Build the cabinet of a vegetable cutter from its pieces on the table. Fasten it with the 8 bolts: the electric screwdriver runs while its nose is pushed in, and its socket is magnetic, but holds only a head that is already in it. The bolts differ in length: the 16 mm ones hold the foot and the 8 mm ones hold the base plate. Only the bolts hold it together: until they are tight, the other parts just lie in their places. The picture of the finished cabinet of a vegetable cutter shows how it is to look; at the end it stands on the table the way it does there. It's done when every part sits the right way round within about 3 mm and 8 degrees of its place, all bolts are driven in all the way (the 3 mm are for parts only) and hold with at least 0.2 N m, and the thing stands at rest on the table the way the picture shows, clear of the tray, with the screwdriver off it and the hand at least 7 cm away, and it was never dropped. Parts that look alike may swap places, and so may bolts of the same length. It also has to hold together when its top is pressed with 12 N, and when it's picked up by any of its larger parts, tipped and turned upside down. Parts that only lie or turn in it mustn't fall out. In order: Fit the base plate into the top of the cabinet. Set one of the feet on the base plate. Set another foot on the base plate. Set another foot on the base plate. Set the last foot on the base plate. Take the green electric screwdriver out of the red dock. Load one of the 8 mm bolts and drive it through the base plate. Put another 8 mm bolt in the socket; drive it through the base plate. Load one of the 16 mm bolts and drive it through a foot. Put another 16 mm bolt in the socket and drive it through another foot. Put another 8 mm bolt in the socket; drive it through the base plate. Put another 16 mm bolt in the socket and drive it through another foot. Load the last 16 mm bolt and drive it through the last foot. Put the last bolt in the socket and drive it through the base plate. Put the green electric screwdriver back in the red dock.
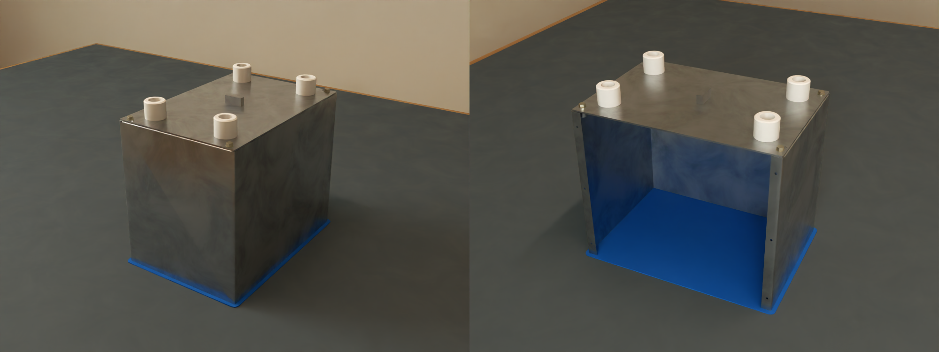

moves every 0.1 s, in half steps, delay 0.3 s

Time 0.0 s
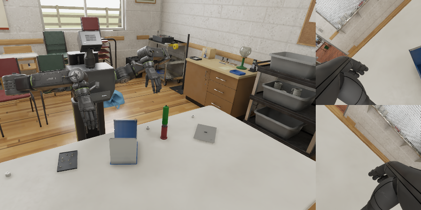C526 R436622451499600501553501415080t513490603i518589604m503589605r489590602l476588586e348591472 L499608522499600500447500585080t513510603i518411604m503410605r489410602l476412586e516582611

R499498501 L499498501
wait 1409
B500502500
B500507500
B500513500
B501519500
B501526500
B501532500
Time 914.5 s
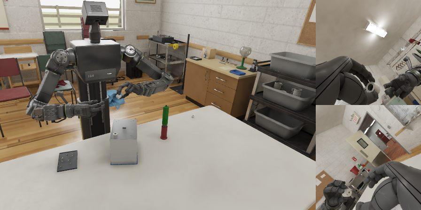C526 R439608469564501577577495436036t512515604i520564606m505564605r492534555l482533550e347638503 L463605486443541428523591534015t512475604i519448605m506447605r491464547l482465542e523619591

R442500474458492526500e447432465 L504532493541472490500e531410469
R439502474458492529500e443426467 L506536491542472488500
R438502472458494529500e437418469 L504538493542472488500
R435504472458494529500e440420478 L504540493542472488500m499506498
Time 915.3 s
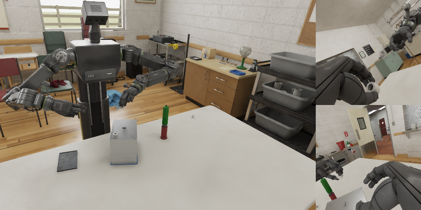C526 R420611459550554568583492445036t512515604i520564606m505564605r492534555l482533550e330618492 L465619483470576442514563576014t512475604i519448605m505447605r491464547l482465542e532596584

R442506479459494527500 L501548493542472488500
R446508481459494527500 L501552490541472490500
R453508482458494529500 L500554492541472490500t501487496
R456510485458494529500 L500556494541472490500
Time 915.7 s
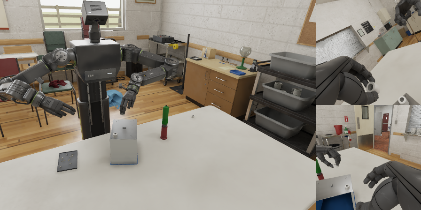C526 R409613454538575554586492450036t512515604i520564606m505564605r492534555l482533550e321605491 L466627482482589459503542591014t513475604i520448605m505447605r491464547l482465542e530590574

R460510489458494529500 L499560496541472490500
R465510493459492527500 L500560494540472491500
R473510496459492527500 L501560496534476491500
R480512497461494526500 L501556499527482493500e469508458
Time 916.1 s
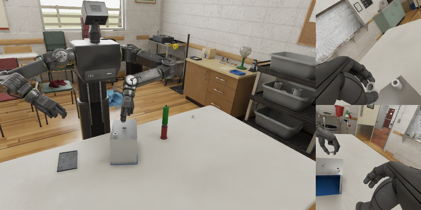C526 R401616450523591535589495455036t512515604i520564606m505564605r492534555l482533550e316597492 L466637481492597479489520597014t512475604i520448605m505447605r491464547l482465542e526588563

R486512500463494523500 L501550501517488494500t501488496
R492510503469496520500 L501540501508494497500
R496506504478496514500 L500526503
R499502504486498509500 L500514503
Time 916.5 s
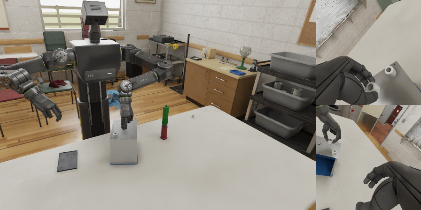C526 R396618448507599513591499459036t512515604i520564606m505564605r492534555l482533550e313590494 L466647481498600497477502597014t512475604i520448605m505447605r491464547l482465542e520589554

L500504503500500500500
hold
hold
Lt500488497
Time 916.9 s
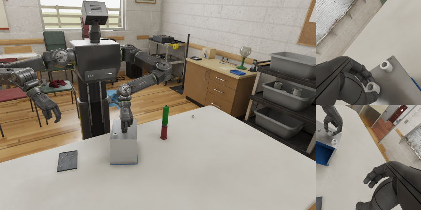C526 R394619448500600501592501460036t512515604i520564606m505564605r492534555l482533550e311587495 L467651481499600500475500597014t512475604i520448605m505447605r491464547l482465542e518591553

hold
hold
hold
hold
hold
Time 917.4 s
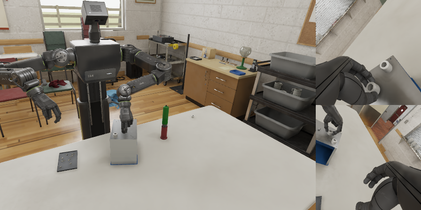C526 R394619447499600500592501461036t512515604i520564606m505564605r492534555l482533550e311587495 L466651481499600500475500597014t512475604i520448605m505447605r491464547l482465542e518591553

Lt501487496
hold
hold
hold
Lt502488496
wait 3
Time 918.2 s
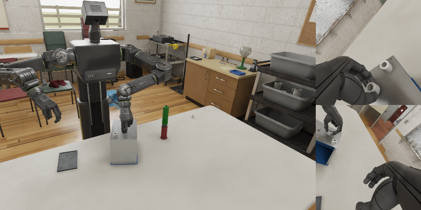C526 R394619447499600501592501461036t512515604i520564606m505564605r492534555l482533550e311587495 L467651481499600500475500597014t511475604i520448605m505447605r491464547l482465542e518591553

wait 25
L500500503
L500502503499500501500
L500504503499500504500
L501506504
L501506504t501491497i499505498m500504498
